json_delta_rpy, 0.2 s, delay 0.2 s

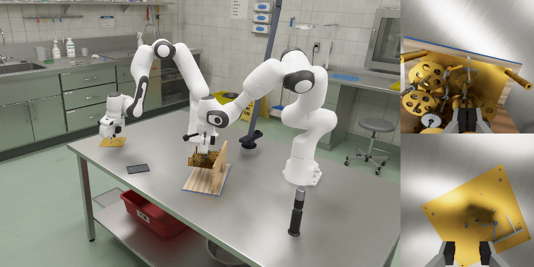R 505 -669 48, 4 -16 -99, -95 -31 1, 31. L 391 -15 140, 0 -5 -100, -76 -65 3, 2. Camera 1508 967 858, -68 -62 -39, -68 73 3

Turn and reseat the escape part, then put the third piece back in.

{"left": {"position": {"x": 0.0, "y": -0.1, "z": 0.5}, "rotation": {"roll": 0.1, "pitch": 0.7, "yaw": 1.4}, "grip": 0.01}}
